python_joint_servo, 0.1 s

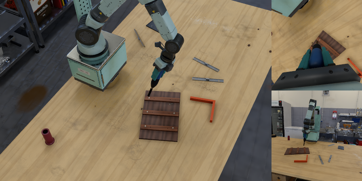R joints -23 35 -17 116 1 50 27, 358 1 197, -30 -19 -93, 30 91 -28, 36. Camera 917 -1001 1465, -37 53 -77, 86 51 -6
arm.servo_j([-0.408, 0.605, -0.295, 2.016, 0.018, 0.878, 0.467])
arm.gripper.move(0.036)

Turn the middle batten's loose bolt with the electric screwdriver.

arm.servo_j([-0.409, 0.604, -0.296, 2.015, 0.018, 0.882, 0.468])
arm.gripper.move(0.000)
